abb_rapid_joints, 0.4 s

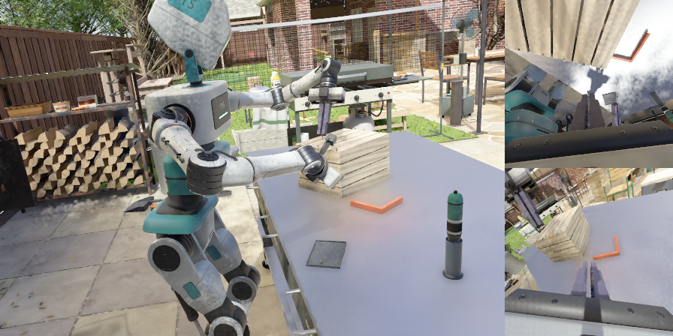R joints 70 55 -84 104 -61 32 -13, 504 -54 933, 24 84 -49, 69 -51 -52, 9. L joints 76 47 -53 89 -70 102 120, 460 183 1028, -15 -51 -85, 96 -28 0, 6. Torso joints 341. Base. Camera 547 -1351 1380, -22 93 -29, 97 20 -11
T_ROB_R: MoveAbsJ [70.4,54.8,-84.1,104.2,-60.9,31.9,-13.4], vmax, fine, tool0;
T_ROB_R: g_MoveTo 8.7;
T_ROB_L: MoveAbsJ [75.5,47.4,-53.1,89.3,-70.4,101.7,119.9], vmax, fine, tool0;
T_ROB_L: g_MoveTo 6.0;
Set_torso [341.2];
Set_base [0.0,0.0,0.0];

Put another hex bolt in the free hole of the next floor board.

T_ROB_R: MoveAbsJ [81.9,57.6,-94.1,105.1,-68.2,40.8,20.9], vmax, fine, tool0;
T_ROB_R: g_MoveTo 23.3;
T_ROB_L: MoveAbsJ [70.9,61.4,-49.5,94.9,-64.8,104.9,112.6], vmax, fine, tool0;
T_ROB_L: g_MoveTo 0.0;
